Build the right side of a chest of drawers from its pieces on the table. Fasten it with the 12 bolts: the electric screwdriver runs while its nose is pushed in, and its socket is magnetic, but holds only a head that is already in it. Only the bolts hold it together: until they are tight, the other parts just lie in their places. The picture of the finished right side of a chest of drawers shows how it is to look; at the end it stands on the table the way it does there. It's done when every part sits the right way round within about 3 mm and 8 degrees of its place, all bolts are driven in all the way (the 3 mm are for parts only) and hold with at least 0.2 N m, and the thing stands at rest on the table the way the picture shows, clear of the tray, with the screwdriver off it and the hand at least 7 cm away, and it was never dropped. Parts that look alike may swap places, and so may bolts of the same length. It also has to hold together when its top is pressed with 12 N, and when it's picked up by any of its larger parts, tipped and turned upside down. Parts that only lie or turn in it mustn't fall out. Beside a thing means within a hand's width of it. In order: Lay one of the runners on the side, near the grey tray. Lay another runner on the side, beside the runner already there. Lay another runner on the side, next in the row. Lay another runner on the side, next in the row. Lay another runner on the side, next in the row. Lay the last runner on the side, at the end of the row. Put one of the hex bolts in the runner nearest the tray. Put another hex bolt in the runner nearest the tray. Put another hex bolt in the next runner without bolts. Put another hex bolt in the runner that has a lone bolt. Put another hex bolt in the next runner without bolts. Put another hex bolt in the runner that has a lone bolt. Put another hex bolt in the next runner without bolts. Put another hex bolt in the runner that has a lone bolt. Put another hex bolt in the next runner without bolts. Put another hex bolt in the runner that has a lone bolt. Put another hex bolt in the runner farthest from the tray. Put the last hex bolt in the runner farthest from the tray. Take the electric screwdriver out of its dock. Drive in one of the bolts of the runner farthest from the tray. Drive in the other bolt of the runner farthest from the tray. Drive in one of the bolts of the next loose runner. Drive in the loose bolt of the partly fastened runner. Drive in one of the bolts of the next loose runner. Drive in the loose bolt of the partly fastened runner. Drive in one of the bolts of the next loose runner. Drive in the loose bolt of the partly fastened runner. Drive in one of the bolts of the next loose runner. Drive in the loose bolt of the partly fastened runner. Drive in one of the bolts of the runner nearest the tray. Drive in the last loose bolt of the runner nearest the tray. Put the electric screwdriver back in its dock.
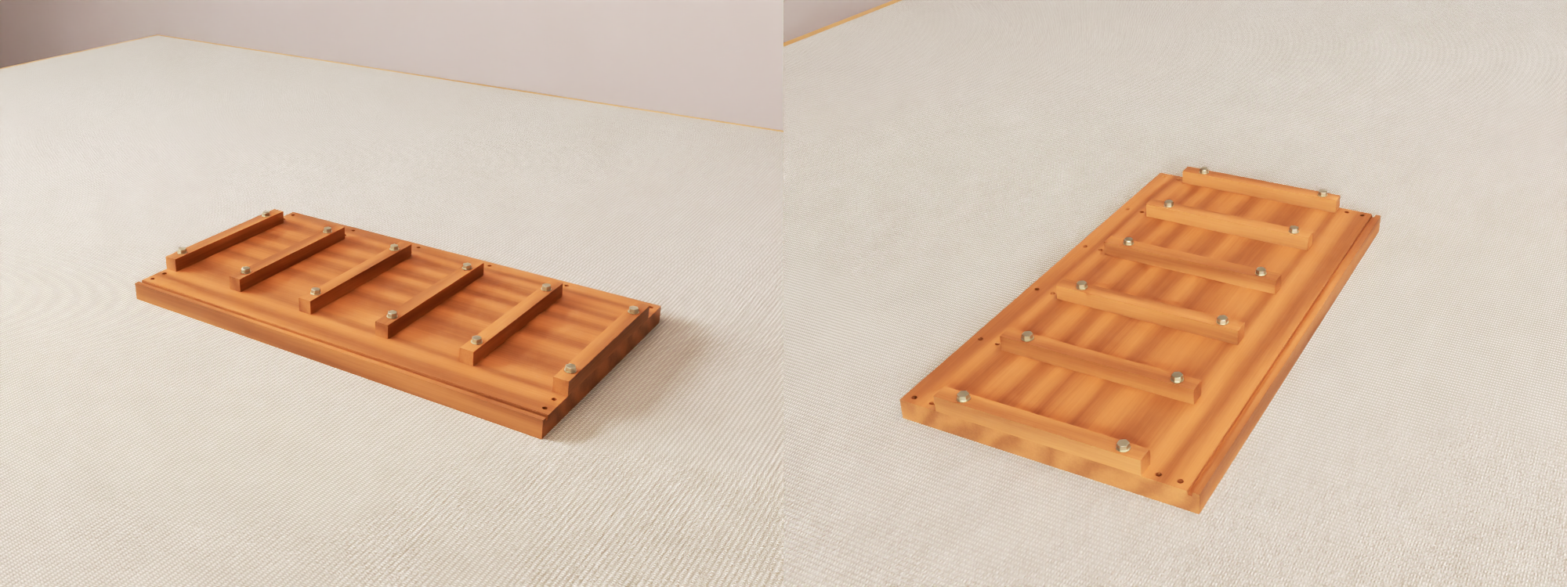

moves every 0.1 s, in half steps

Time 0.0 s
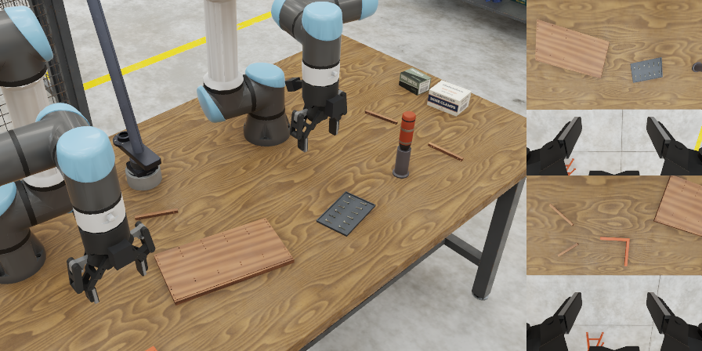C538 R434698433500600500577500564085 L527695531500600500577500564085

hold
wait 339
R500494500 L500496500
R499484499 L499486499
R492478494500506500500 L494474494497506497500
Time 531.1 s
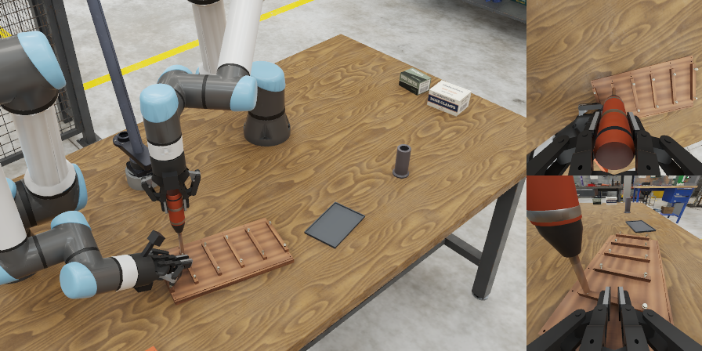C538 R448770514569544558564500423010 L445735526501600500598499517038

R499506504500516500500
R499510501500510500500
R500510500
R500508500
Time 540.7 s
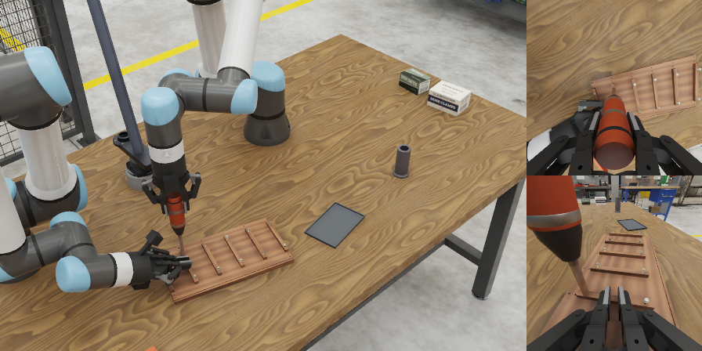C538 R448771515575543550556500417010 L445737526500600500598500517038

hold
hold
hold
hold
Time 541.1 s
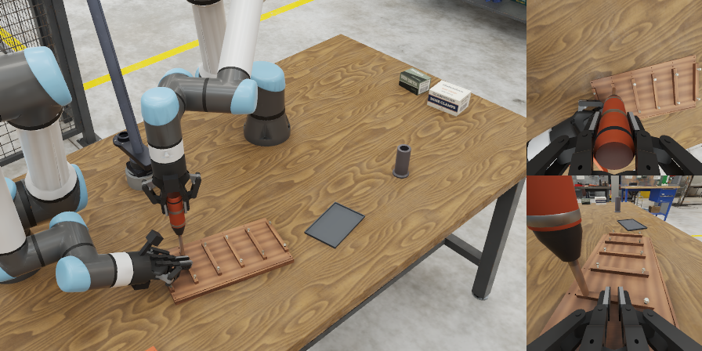C538 R448771515575543550556500417010 L445737526500600500598500517038

hold
hold
hold
hold
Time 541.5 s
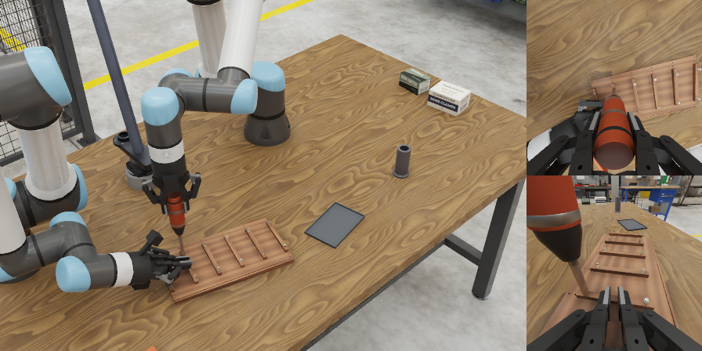C538 R448771515575543550556500417010 L445737526500600500598500517038

hold
hold
hold
hold
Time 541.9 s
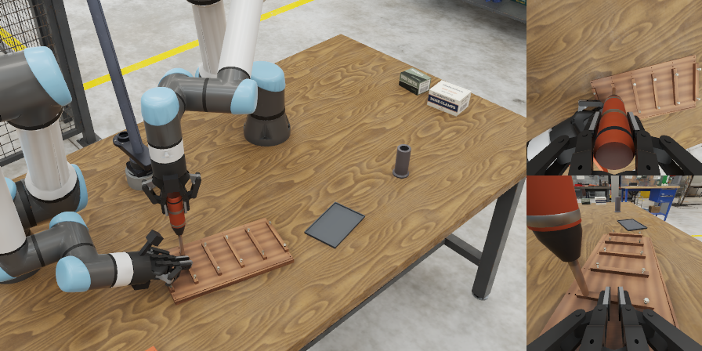C538 R448771515575543550556500417010 L445737526500600500598500517038

hold
hold
hold
hold
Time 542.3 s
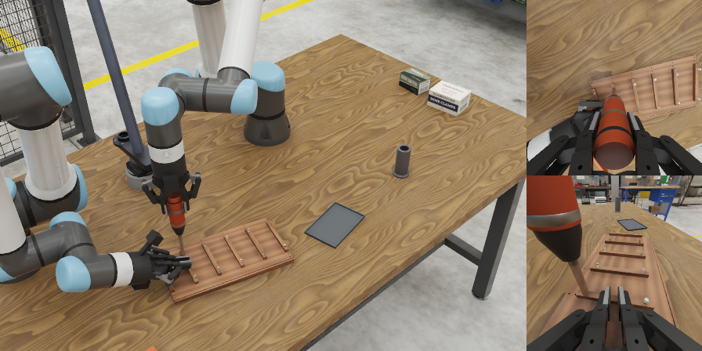C538 R448771515575543550556500417010 L445737526500600500598500517038

hold
hold
hold
hold
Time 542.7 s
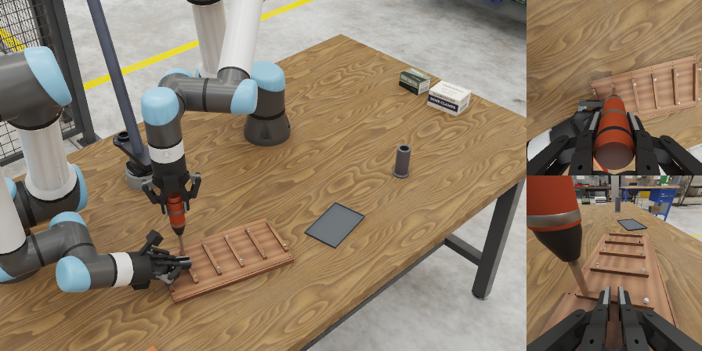C538 R448771515575543550556500417010 L445737526500600500598500517038

hold
hold
hold
hold
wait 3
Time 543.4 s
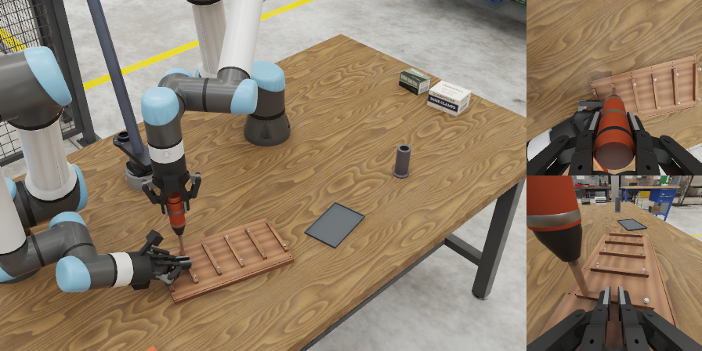C538 R448771515575543550556500417010 L445737526500600500598500517038

hold
hold
hold
hold
hold
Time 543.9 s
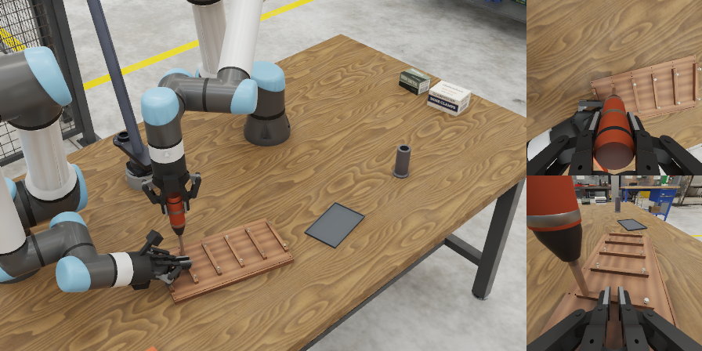C538 R448771515575543550556500417010 L445737526500600500598500517038

hold
hold
hold
hold
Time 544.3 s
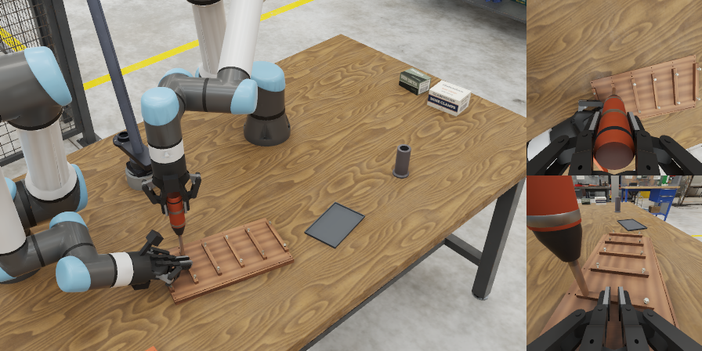C538 R448771515575543550556500417010 L445737526500600500598500517038

hold
hold
hold
hold
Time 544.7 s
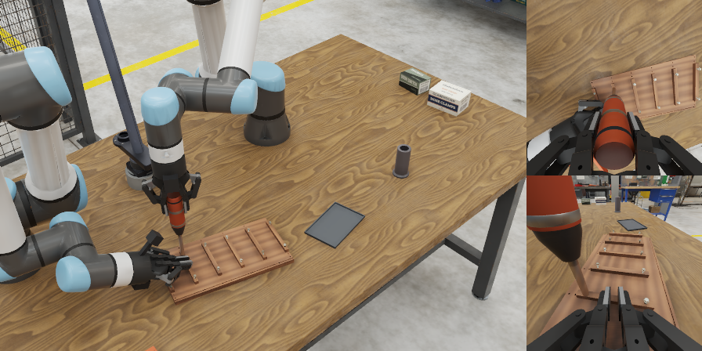C538 R448771515575543550556500417010 L445737526500600500598500517038

hold
hold
hold
hold
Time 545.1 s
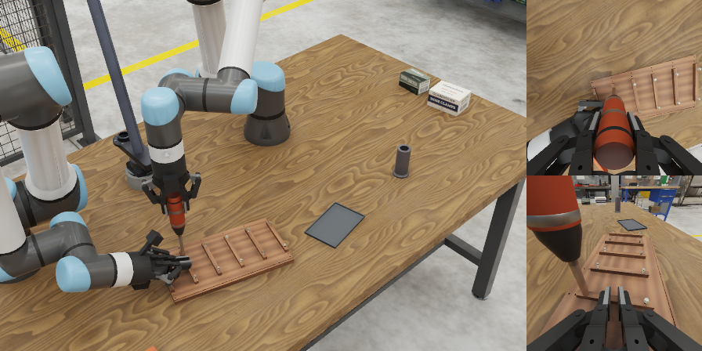C538 R448771515575543550556500417010 L445737526500600500598500517038

hold
hold
hold
hold
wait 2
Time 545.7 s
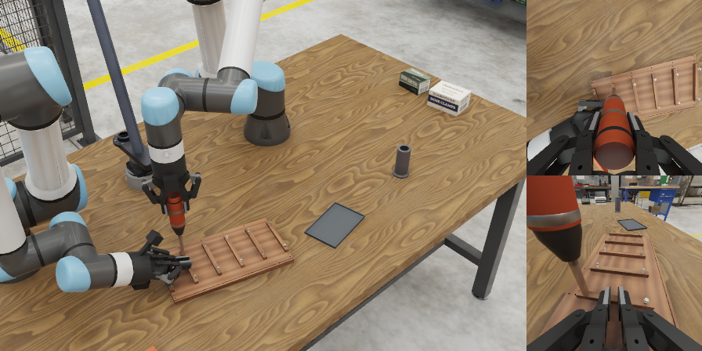C538 R448771515575543550556500417010 L445737526500600500598500517038

hold
hold
hold
hold
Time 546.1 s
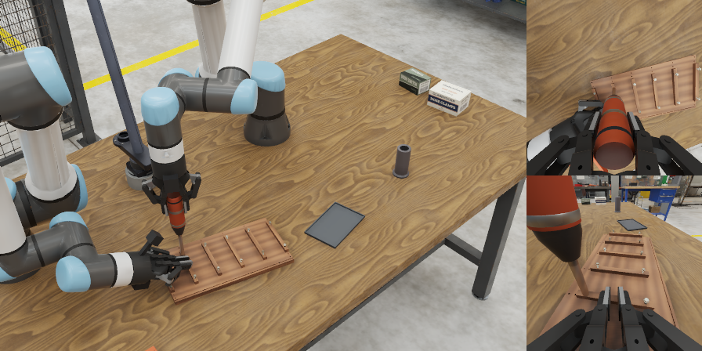C538 R448771515575543550556500417010 L445737526500600500598500517038

L499504501
L501494501
L503478500
L508466497500500500500
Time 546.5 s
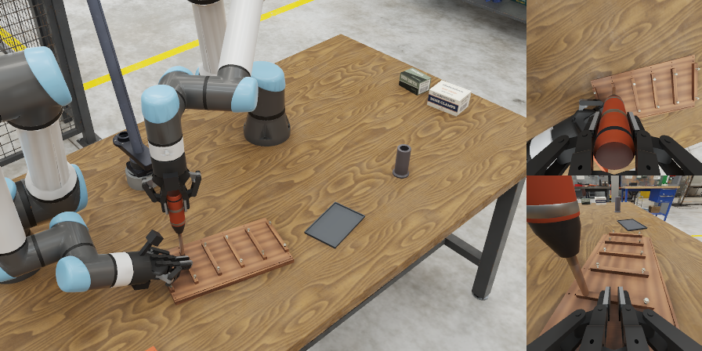C538 R448771515575543550556500417010 L445735526500600500598500517038

L527462487500500503500
L550476476499500510500
L562488461499500516500
L562490447497500520500
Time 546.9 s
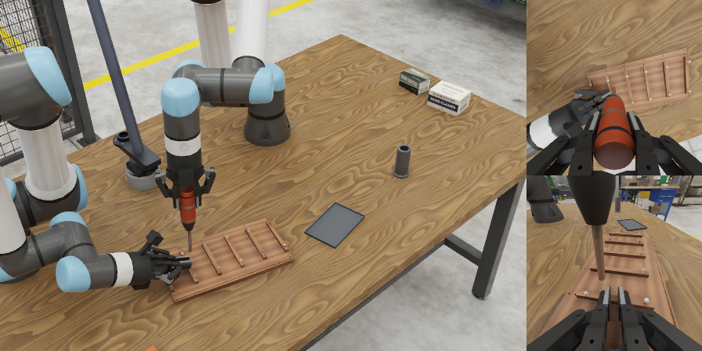C538 R448771515575543550556500417010 L454730521493600499598507517038

L551492441497500517500
L533492442497500514500
L519494451497500511500
L511498466499500507500
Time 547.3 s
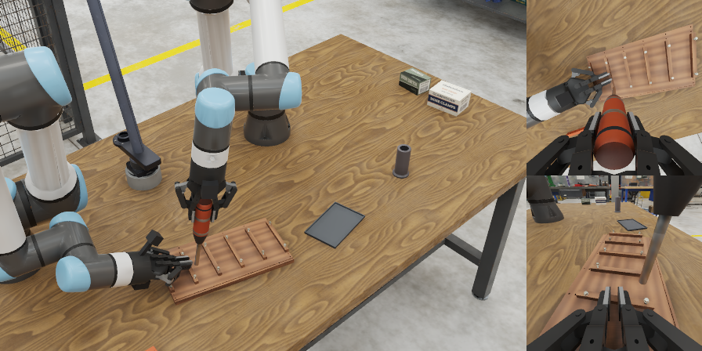C538 R448771515575543550555500417010 L463729508482598498597518517038

L506498480
L503498494499500501500
L500498500
L500498500
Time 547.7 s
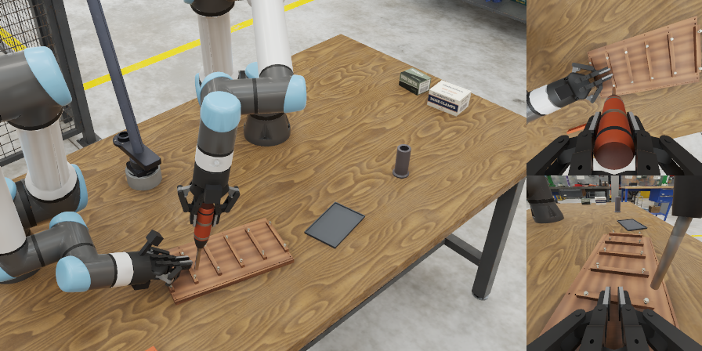C538 R448771515575543550556500417010 L463729506480598497597520517038

hold
hold
hold
hold
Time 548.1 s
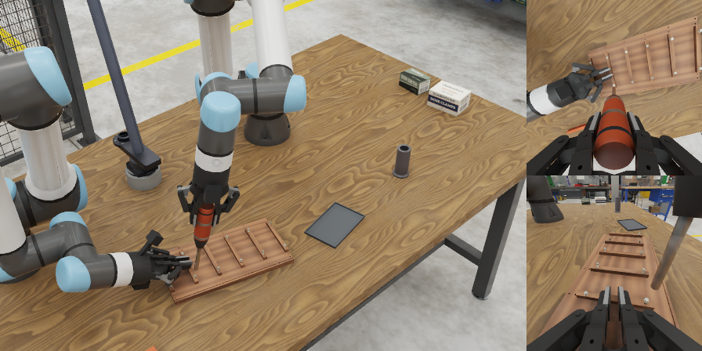C538 R448771515575543550556500417010 L463729506480598497597520517038

hold
hold
hold
hold
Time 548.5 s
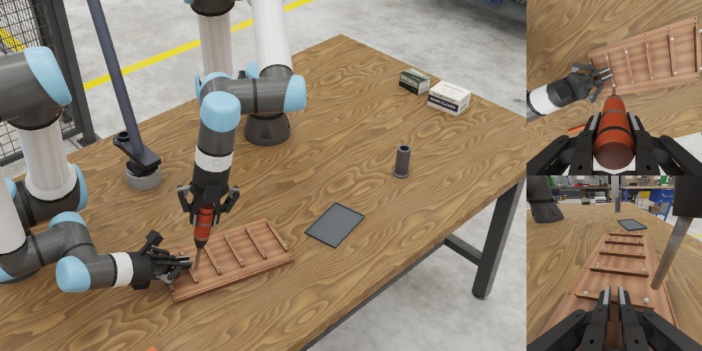C538 R448771515575543550556500417010 L463729506480598497597520517038

hold
hold
hold
hold
hold
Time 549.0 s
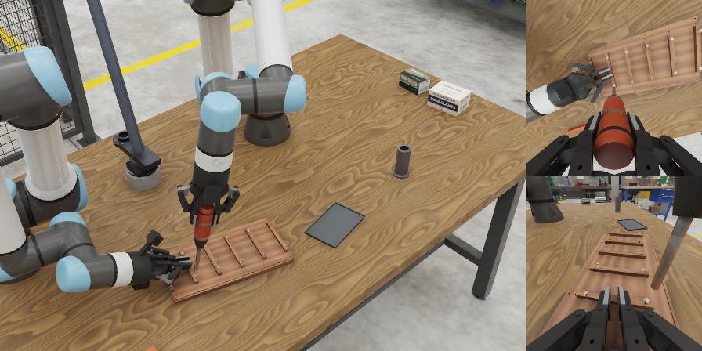C538 R448771515575543550556500417010 L463729506480598497597520517038

hold
hold
hold
hold
hold
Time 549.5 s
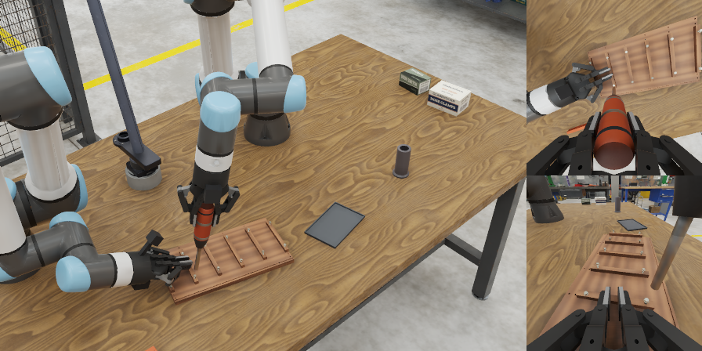C538 R448771515575543550556500417010 L463729506480598497597520517038

hold
hold
hold
hold
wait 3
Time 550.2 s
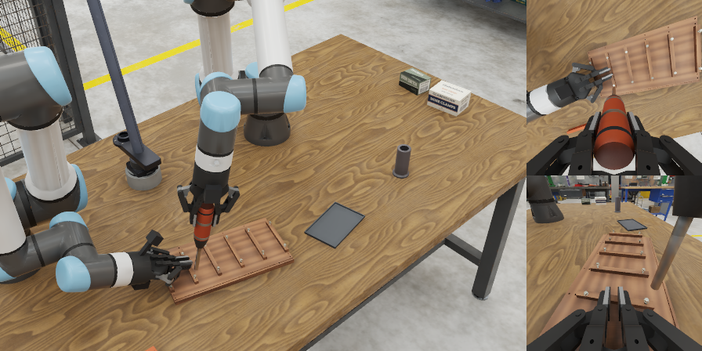C538 R448771515575543550556500417010 L463729506480598497597520517038

hold
hold
hold
hold
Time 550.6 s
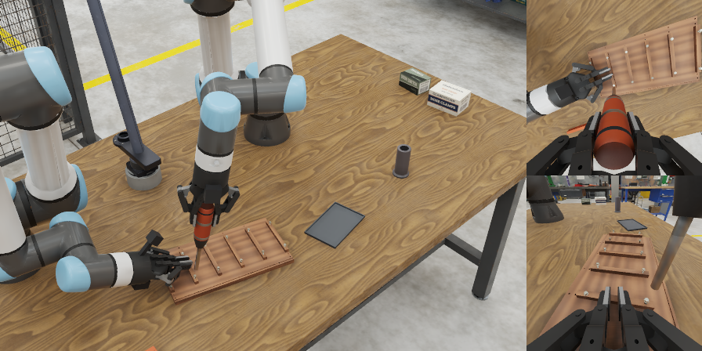C538 R448771515575543550556500417010 L463729506480598497597520517038

hold
hold
hold
hold
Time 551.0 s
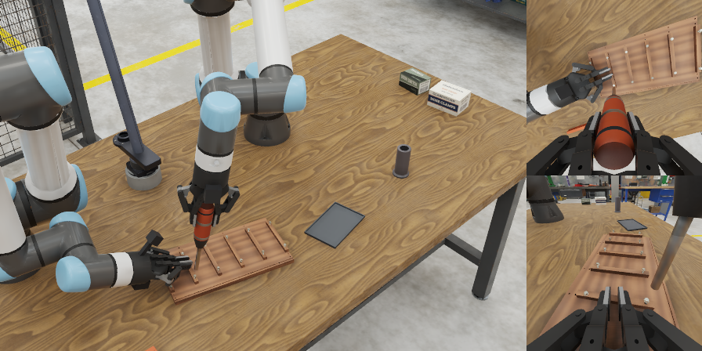C538 R448771515575543550556500417010 L463729506480598497597520517038

L500502500
L497510500
L496520501
L494524503
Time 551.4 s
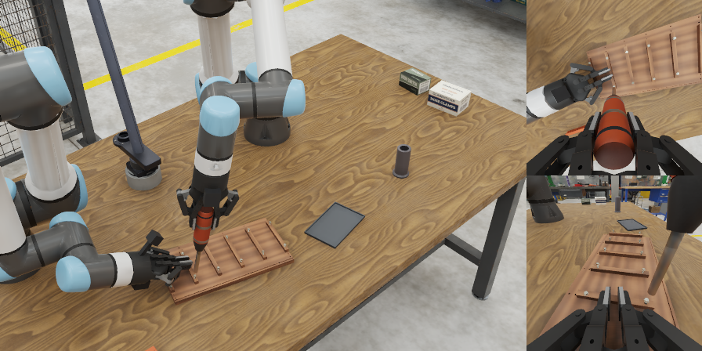C538 R448771515575543550556500417010 L463732506480598497597520517038

L497520503
L499514501
L501512501
L501508499
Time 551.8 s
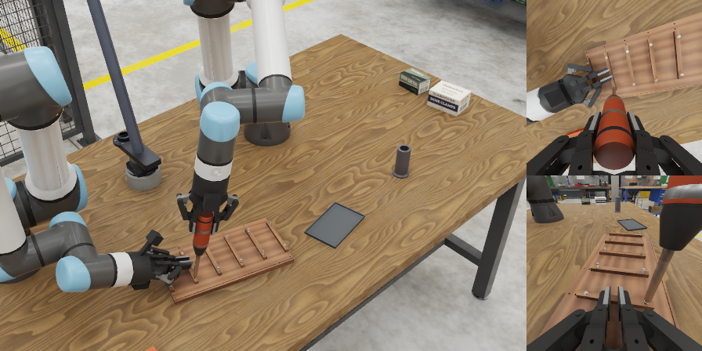C538 R448771515575543550556500417010 L462735506480598496596521517038

L499506499
L494504500
L493504501
L492504500
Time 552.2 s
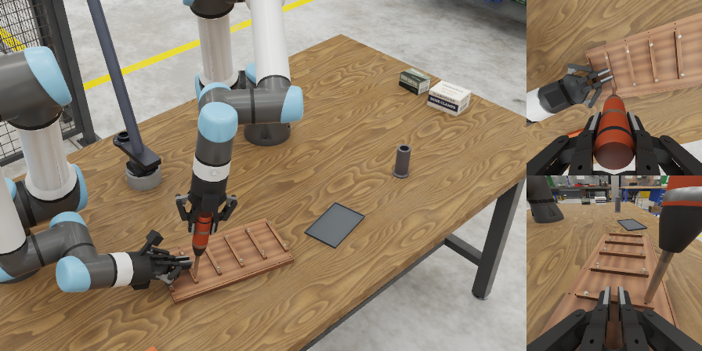C538 R448771515575543550556500417010 L462735506481598497597519517038

L487502499500500494500
L480502497501500487500
L475502497501500484500
L473504496503500483500
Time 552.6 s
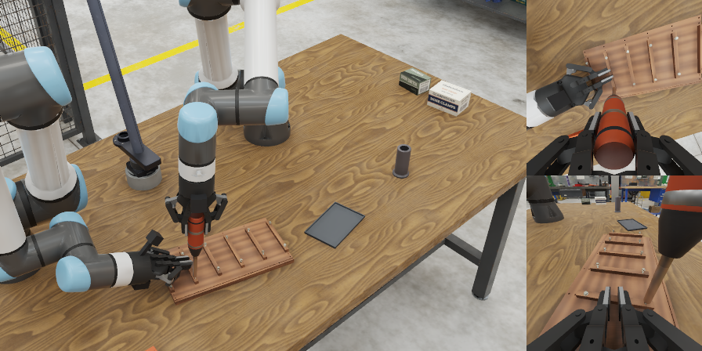C538 R448771515575543550556500417010 L458735506491600498598509517038

L473508496503500483500
L476510496501500484500
L484510499
L494512500
